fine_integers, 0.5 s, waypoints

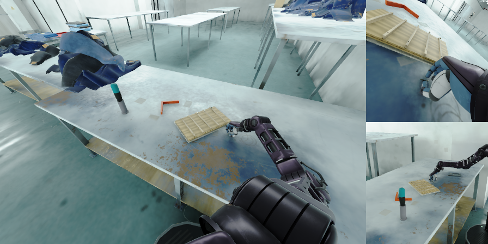R 359 -529 4, 7 21 -97, 94 -35 -1, 4, tips 14 28 91, 15 51 92, 5 37 63, -9 34 55, -18 33 50. Base. Head -34 44. Camera 117 -49 564, 59 -40 -70, -56 -83 0
35946,-52924,374,-24578,-17103,-2730,365,1432,2785,9051,1522,5138,9203,503,3682,6252,-864,3388,5524,-1760,3304,4991,0,0,0,-5939,7762

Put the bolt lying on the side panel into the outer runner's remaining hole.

36159,-52878,-362,-24657,-16999,-2750,351,1438,2852,9059,1506,5060,9206,500,3682,6261,-866,3388,5490,-1744,3308,5000,7,6,1,-5943,7761
